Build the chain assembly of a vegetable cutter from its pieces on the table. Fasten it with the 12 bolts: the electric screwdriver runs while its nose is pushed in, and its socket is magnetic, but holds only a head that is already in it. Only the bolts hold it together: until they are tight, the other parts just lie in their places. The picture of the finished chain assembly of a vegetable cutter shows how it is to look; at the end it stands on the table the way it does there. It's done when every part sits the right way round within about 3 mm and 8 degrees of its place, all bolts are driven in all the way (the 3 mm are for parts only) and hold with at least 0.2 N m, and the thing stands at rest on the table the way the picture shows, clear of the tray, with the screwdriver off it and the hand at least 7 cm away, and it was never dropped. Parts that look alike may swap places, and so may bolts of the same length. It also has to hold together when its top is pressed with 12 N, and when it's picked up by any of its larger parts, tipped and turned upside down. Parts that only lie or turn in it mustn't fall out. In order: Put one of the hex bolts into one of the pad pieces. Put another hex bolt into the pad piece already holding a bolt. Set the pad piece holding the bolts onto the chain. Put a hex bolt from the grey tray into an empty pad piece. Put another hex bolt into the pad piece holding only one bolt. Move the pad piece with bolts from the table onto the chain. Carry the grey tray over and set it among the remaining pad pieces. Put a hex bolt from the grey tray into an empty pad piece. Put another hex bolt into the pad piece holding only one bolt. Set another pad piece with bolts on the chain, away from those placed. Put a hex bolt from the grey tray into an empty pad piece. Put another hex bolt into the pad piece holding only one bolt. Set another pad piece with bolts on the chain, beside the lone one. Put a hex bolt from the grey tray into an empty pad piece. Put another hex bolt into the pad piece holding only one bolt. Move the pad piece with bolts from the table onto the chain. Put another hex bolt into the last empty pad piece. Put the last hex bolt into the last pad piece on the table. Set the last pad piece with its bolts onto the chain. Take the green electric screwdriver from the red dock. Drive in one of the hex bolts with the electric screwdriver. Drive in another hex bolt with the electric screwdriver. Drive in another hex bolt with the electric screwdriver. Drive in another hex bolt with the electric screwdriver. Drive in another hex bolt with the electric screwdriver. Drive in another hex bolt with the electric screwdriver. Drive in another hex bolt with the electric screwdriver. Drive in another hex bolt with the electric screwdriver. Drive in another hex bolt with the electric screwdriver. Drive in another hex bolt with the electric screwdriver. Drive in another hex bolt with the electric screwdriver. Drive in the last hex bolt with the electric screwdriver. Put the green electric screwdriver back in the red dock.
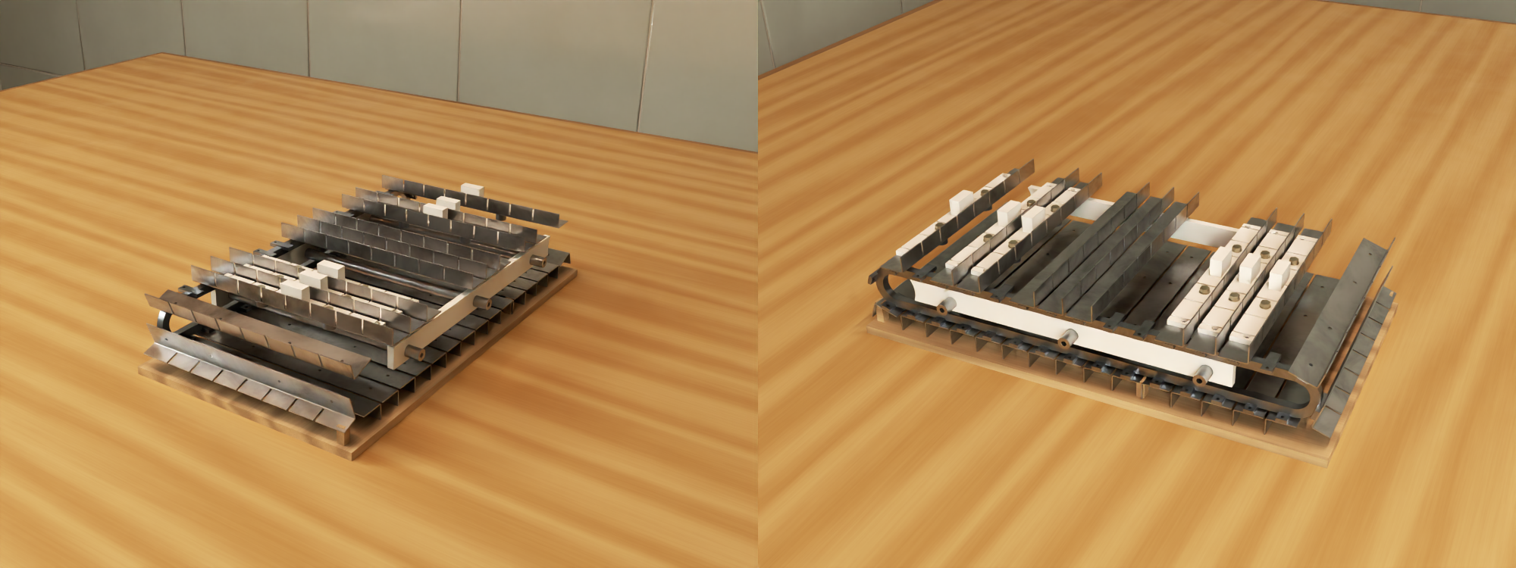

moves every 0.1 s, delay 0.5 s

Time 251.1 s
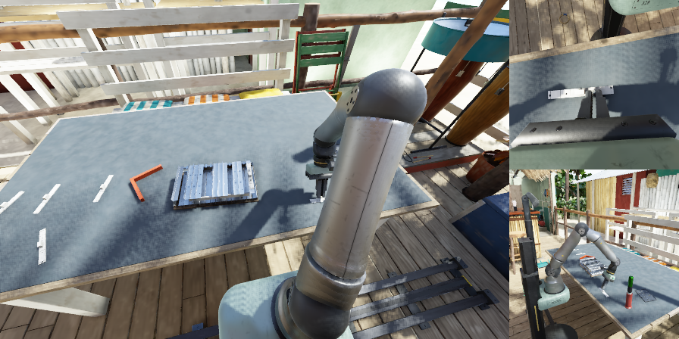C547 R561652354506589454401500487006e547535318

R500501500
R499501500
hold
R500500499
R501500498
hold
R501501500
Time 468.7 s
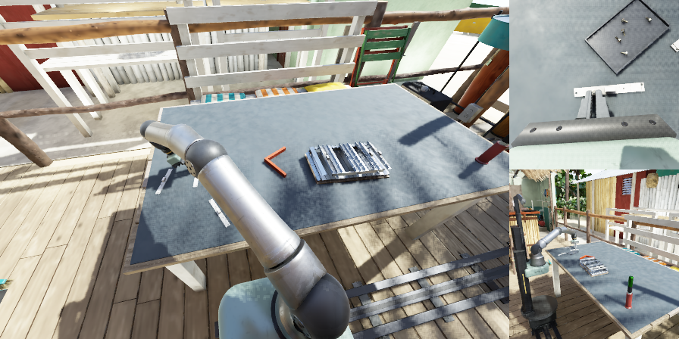C547 R433653392546589503507500400006e470578331

R498500500
hold
R499500499
R501500498
hold
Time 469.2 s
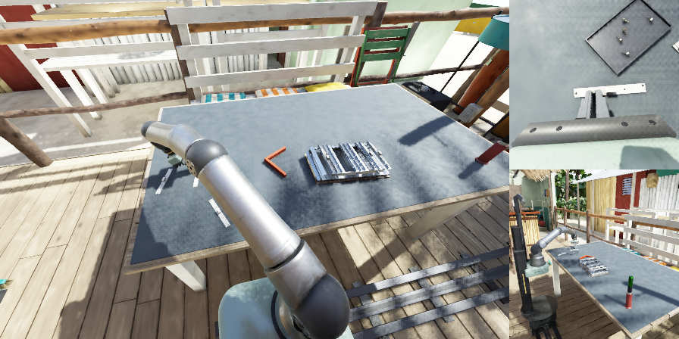C547 R433654392546589503507500400006e470578331

R502501500
hold
hold
hold
hold
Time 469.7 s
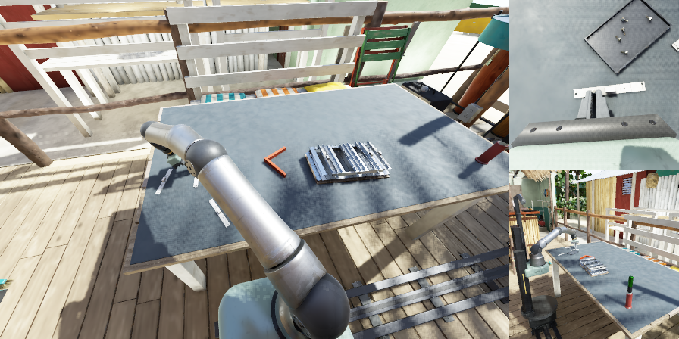C547 R433654392546589503507500400006e470578331

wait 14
R501500501500500500504
hold
hold
R500498500
R499493500
R500488500500500502500
R501485499500500503500
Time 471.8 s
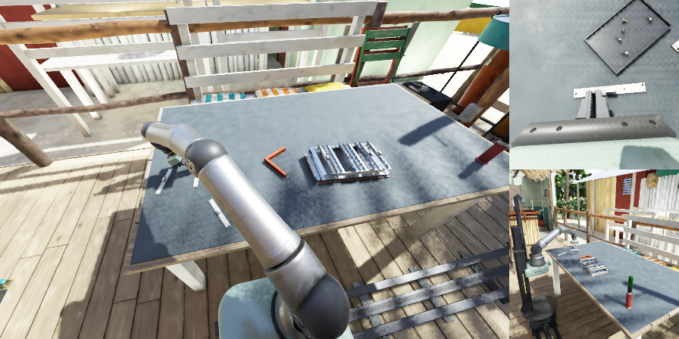C547 R434654392546589503507500400010e470578331

R506486498499499509500
R510489494499497516500
R518491490498495520500
R523494486497492522500
R528496485496491523500
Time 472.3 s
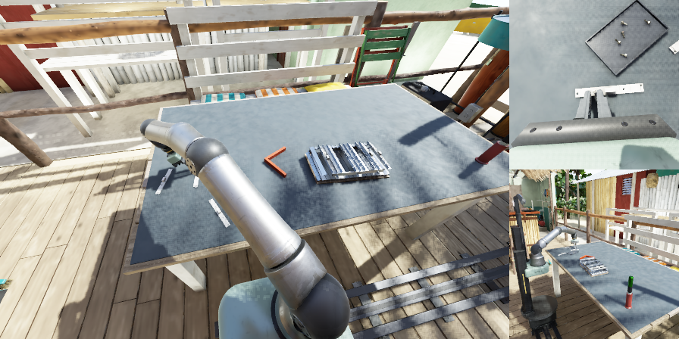C547 R434651392545589503507500400010e471576331

R530497484495491523500
R529499485495491523500
R528499485494491523500
R524500486492493524500
R519502489491495527500
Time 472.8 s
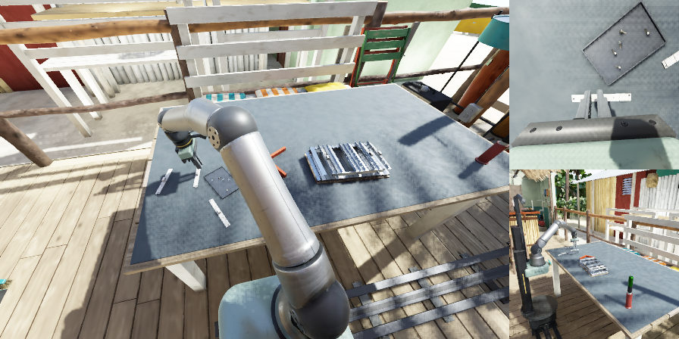C547 R441646388517598503514500401010e490553328

R514504492490497529500
R511505495490499529500
R508506496491500526500
R507507497492500522500
R504508498494500516500
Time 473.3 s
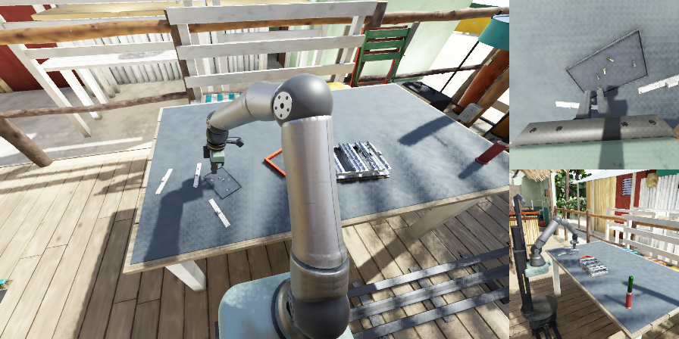C547 R456645380474596492530500404010e521540327

R502508499497500509500
R500506499499500504500
hold
hold
hold
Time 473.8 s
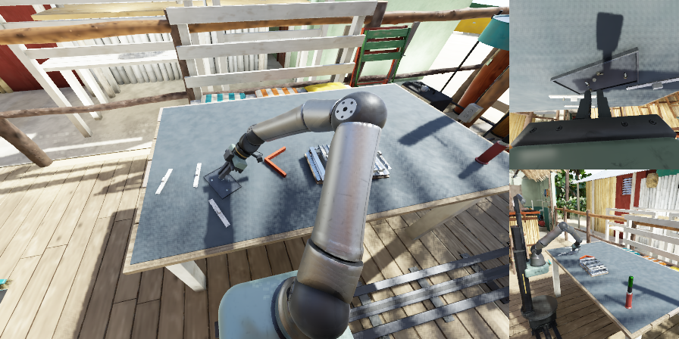C547 R462648376433571478532500405010e553553337

hold
hold
hold
hold
hold
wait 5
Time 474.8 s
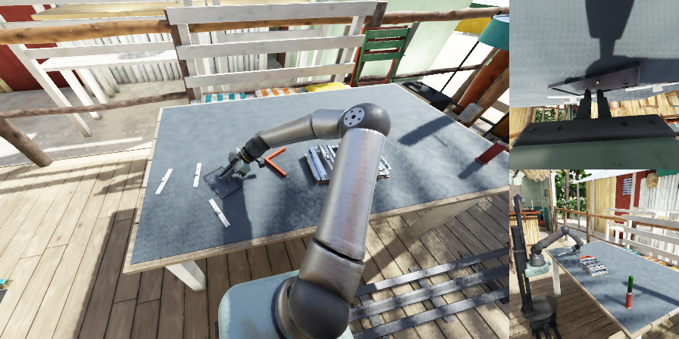C547 R463650376427564476532500405010e558559339

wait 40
R501501500
R501503500
R500505500499501500500
R500505500
R500503500500500500500
R500502500
R499502500
R499502500
hold
hold
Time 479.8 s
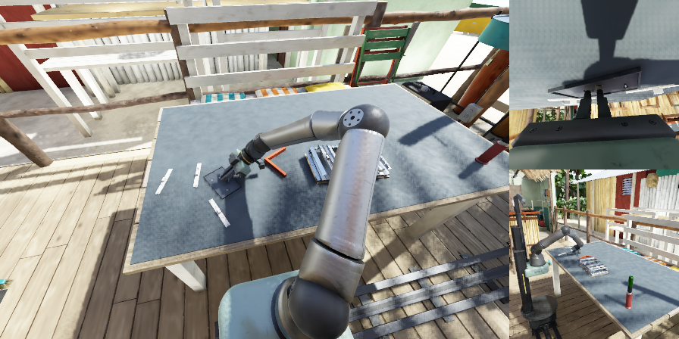C547 R463652376427564476531499405010e558560340

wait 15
R500501500500500500497
hold
hold
R500501500500500499497
hold
R500501500500500500500
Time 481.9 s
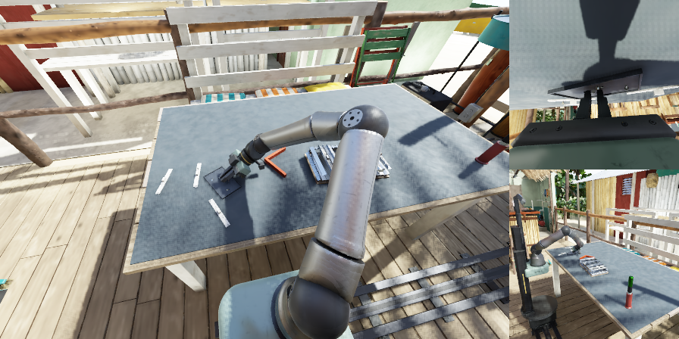C547 R463652376427564476531500405010e558561340

hold
hold
hold
hold
hold
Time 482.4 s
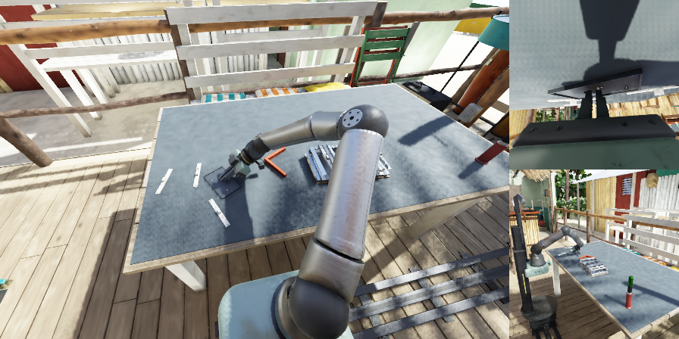C547 R463652376427564476531500405006e558561340

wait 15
R500498499
R500493499500500499500
R499490500502500496500
R498491501503500491500
R495494501505500483500
R493495501507500477500
R491495501509500474500
R491497502510500472500
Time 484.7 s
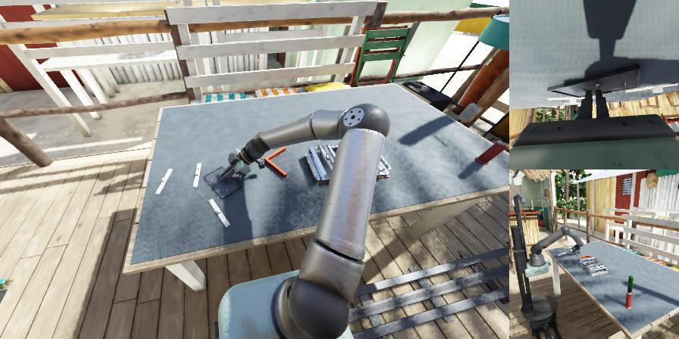C547 R463650376428566477531500405006e557558339

R486497502509502472500
R480497502508505473500
R474499502507508474500
R470500502506509475500
R470502502506510476500
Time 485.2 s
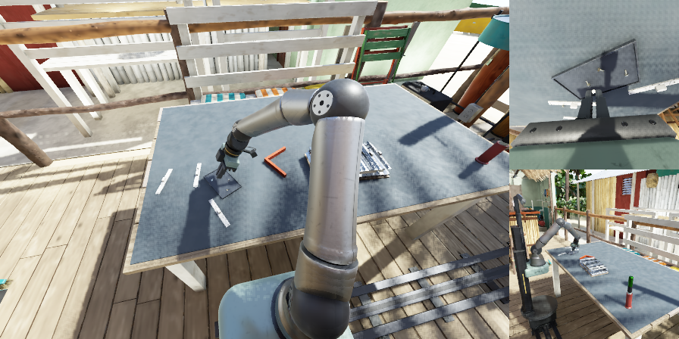C547 R459647377462592487531500405006e529541329

R472503501505510476500
R475503501504508476500
R477504501503506477500
R484505500502504481500
R491506500501502486500
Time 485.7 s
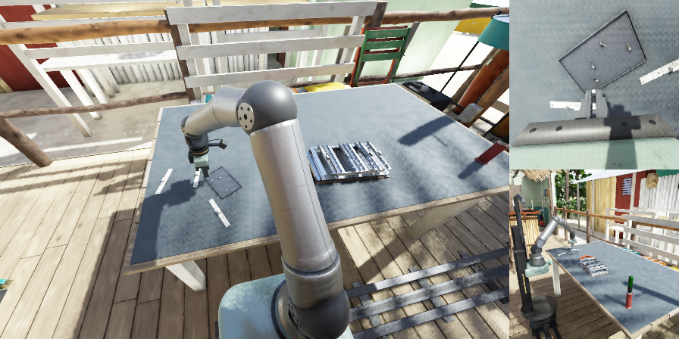C547 R445647377508600501517500401006e497543323

R497507500501501493500
R499509499
hold
hold
hold
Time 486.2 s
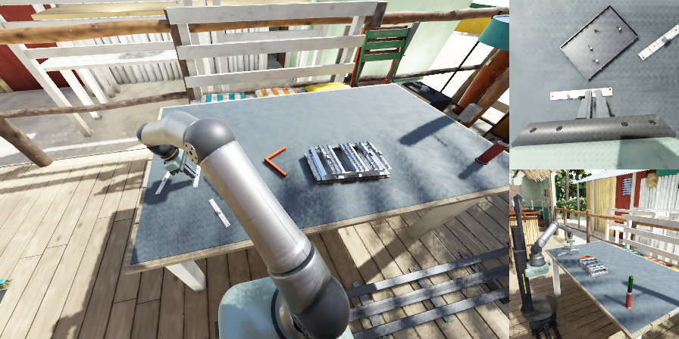C547 R435648378542591503507500400006e476559323

hold
hold
hold
hold
hold
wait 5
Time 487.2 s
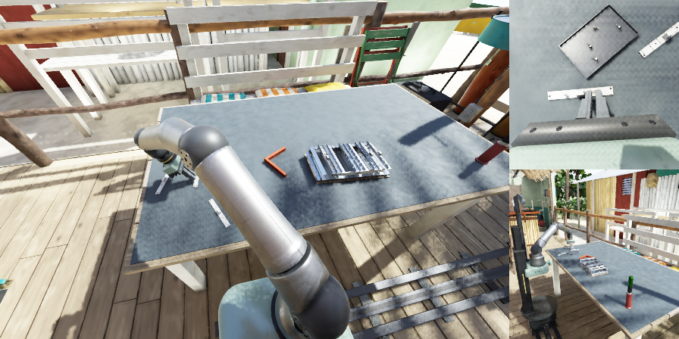C547 R435651377546589503506500400006e473563324

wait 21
R500501501500500499500
R500503501
R500505500
R500505500
R499504500
R499503500
R500502500
hold
R500501500
hold
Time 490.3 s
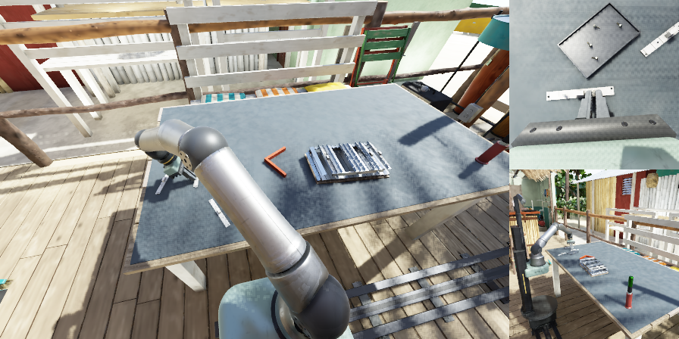C547 R435653378546589503506500400006e472565324

hold
R501500500
hold
R501500501
R500500502
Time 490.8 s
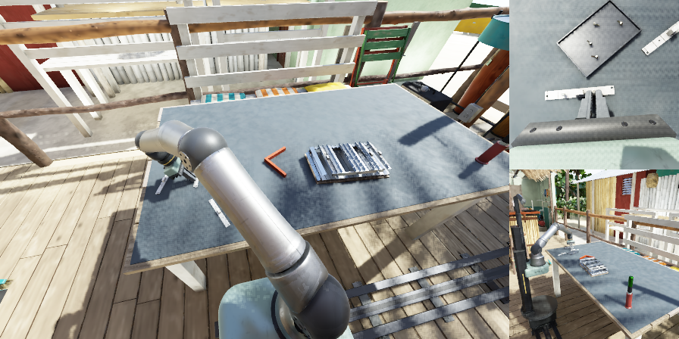C547 R434653378546589503506500400006e472565324

R499500502
R498501500
hold
R500501498
hold
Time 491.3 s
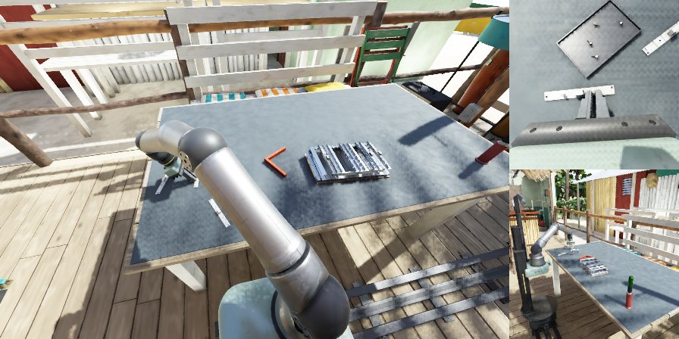C547 R435654378546589503506500400006e472565324

R501500498
R502501500
hold
hold
hold
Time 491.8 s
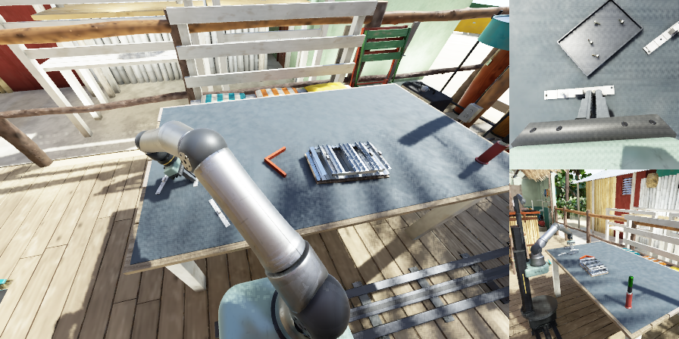C547 R434654378546589503506500400006e471565324

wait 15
R501501501500500500504
hold
hold
hold
hold
R501497501
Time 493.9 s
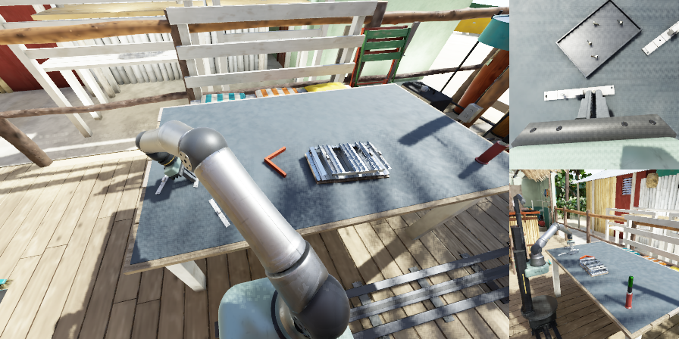C547 R435654378546589503507500400006e472565324

R501493501
R500489501500500501500
R499487501500500502513
R500488504500500507500
R501491507499500513500
R502494510498500519500
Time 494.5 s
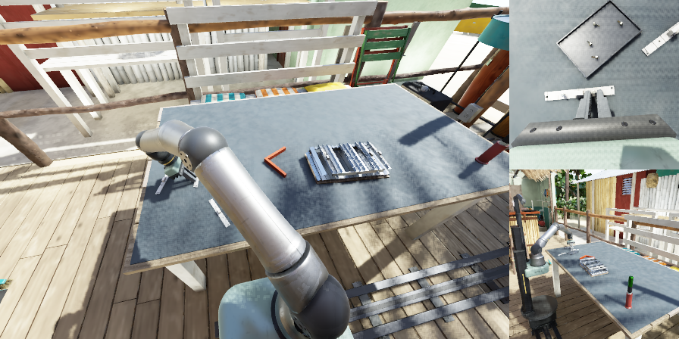C547 R435653378546589503507500400010e472565324

R500497511498499522500
R500498511499499521500
R501499509499500518500
R501500506499500513500
R501500504499500508500
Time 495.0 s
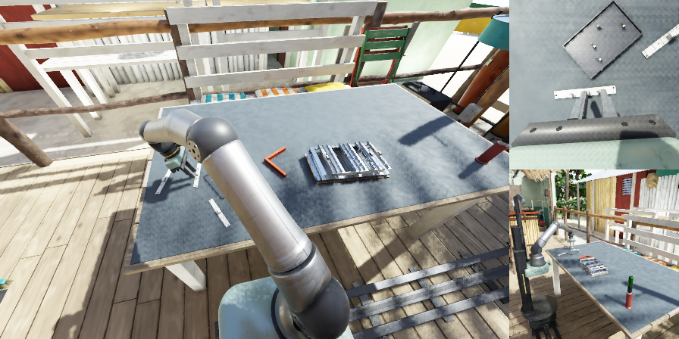C547 R435647381529596502507500400023e481556325

hold
R500500501500500501500
hold
hold
hold
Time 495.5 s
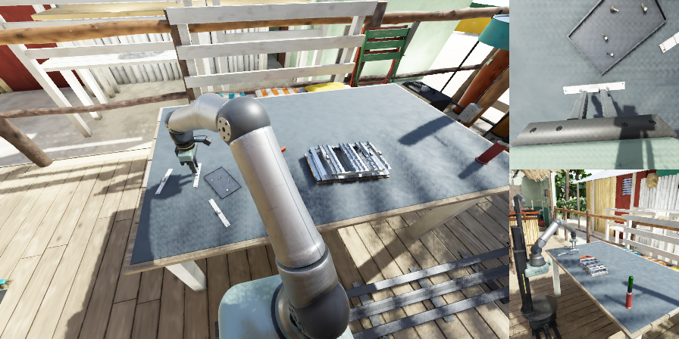C547 R435647385501600500507500400023e493550328

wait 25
R500502500
R500506499
R500509499
R500510500
R500509500500499500500
R500507500
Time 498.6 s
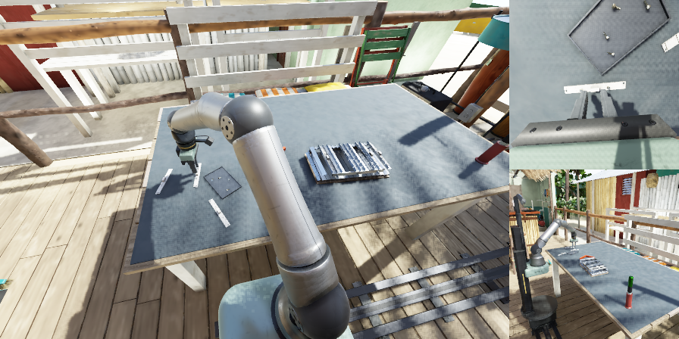C547 R435647385499600500507500400023e494550328

R500504500
hold
hold
R500500500500500500494
hold
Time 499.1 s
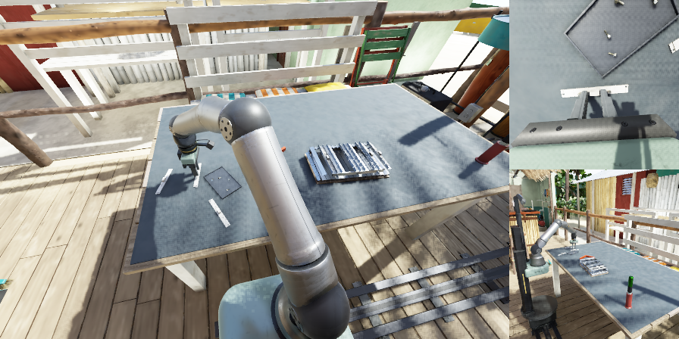C547 R435652385499600500508500400023e493552329

R500500500500500500494
hold
hold
hold
hold
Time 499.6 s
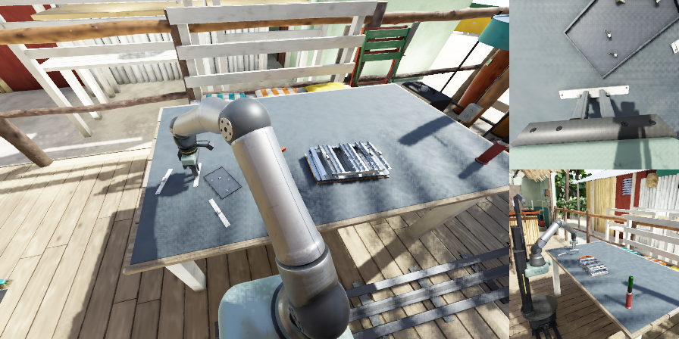C547 R435652385499600500508500400018e493552329

hold
hold
hold
hold
hold
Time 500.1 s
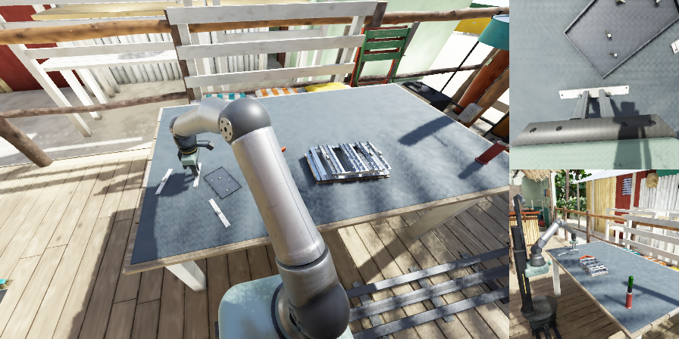C547 R435652385499600500508500400017e493552329

R500499500
R500496500
R500492500
R502487500
R505482500
R515478501
R527477502
R537478503
R543481503
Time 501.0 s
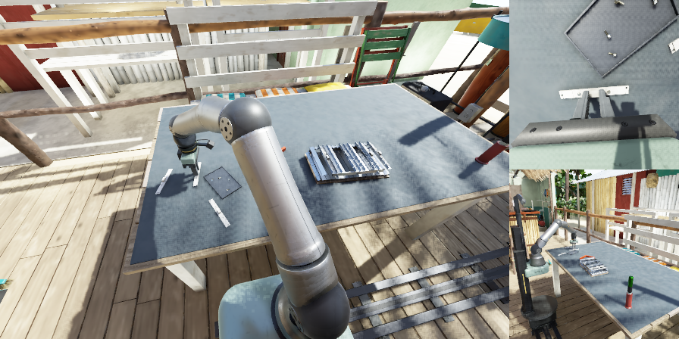C547 R435650385499600500508500400017e494551329

R546485504
R548487505
R549489505
R550490504500499500500
R550492503
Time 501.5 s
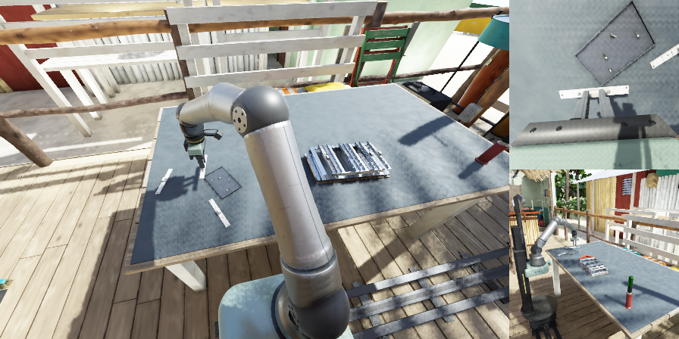C547 R449638386499600500508500400017e505541323

R550494503
R550495503
R551496504500499499500
R551496505
R551498505
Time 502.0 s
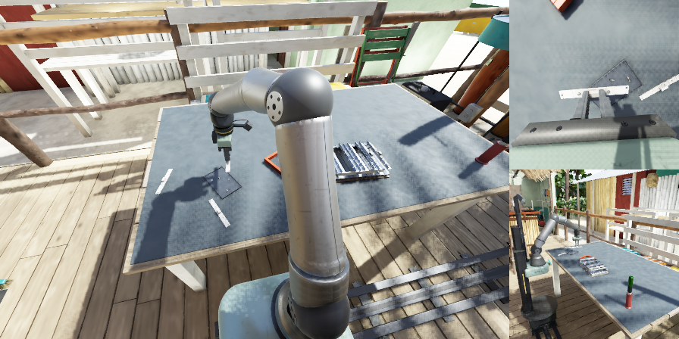C547 R476631389499600500509501400017e519533317

R551497505
R550497505
R549497504
R549498504500499500500
R550499503
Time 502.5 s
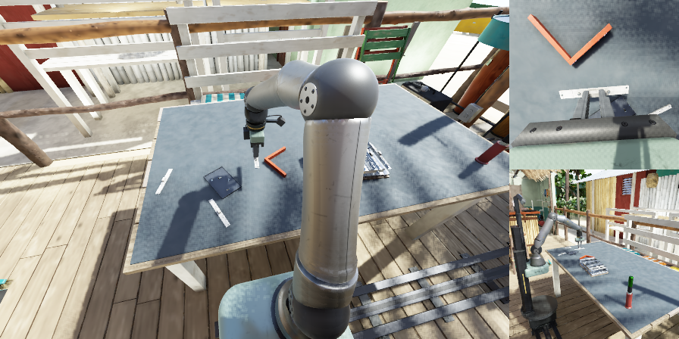C547 R501629391499600501510501400017e527530313

R550501503
R550501503
R550502504
R550501504
R549501503500499499500
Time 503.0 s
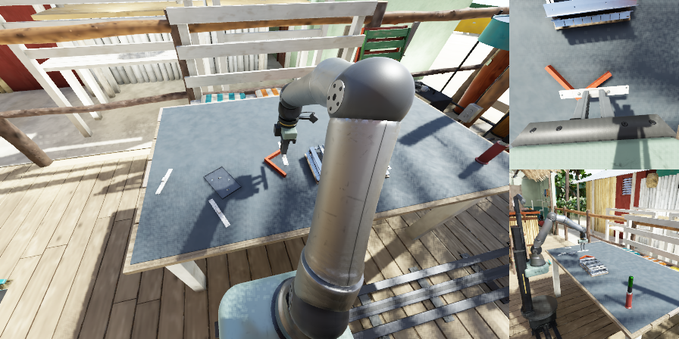C547 R529627393499600501510501401017e537529312

R547502504
R544504504
R537506503
R527507501
R515508501
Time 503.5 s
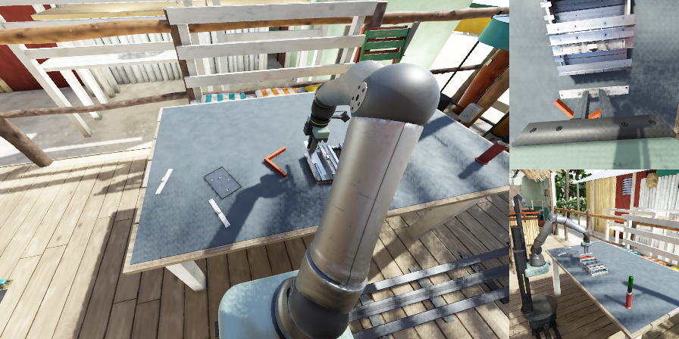C547 R557628395499600501511501401017e547532313

R506507500500500500500
R501504500
hold
hold
hold
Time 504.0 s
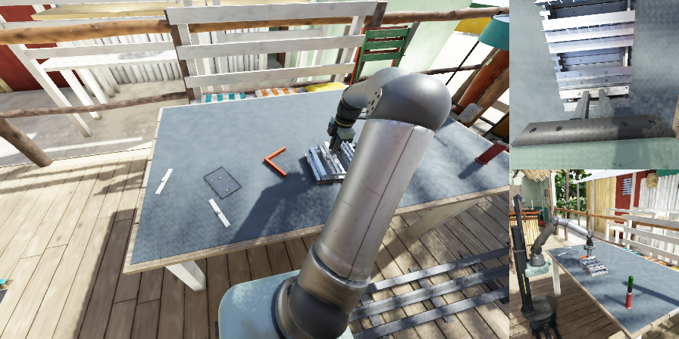C547 R580631397500600501512501401017e556537317

hold
hold
hold
hold
hold
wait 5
